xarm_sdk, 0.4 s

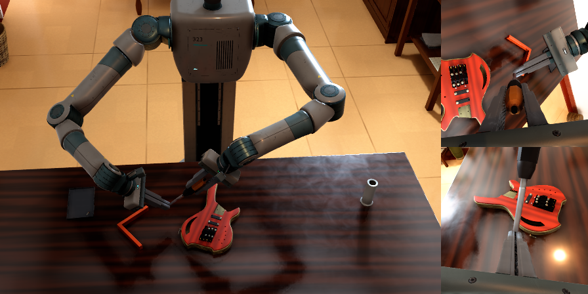R 579 -195 102, -12 68 -73, 98 -6 -21, 2. L 610 -95 224, -19 -57 -80, -27 -75 60, 27. Base. Camera 1805 -134 1547, -72 7 -69, 8 100 3
right.set_servo_cartesian([579.2, -194.8, 102.2, -163.6, -40.8, 75.9])
right.set_gripper_position(11)
left.set_servo_cartesian([609.9, -94.5, 224.3, 143.2, -0.4, -19.3])
left.set_gripper_position(181)
base.move(0.0, 0.0, 0.0)

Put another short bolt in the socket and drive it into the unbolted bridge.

right.set_servo_cartesian([579.4, -194.4, 102.6, -163.6, -40.9, 75.8])
right.set_gripper_position(0)
left.set_servo_cartesian([609.9, -94.5, 224.4, 142.8, -0.2, -19.2])
left.set_gripper_position(0)
base.move(0.0, -0.1, 0.0)
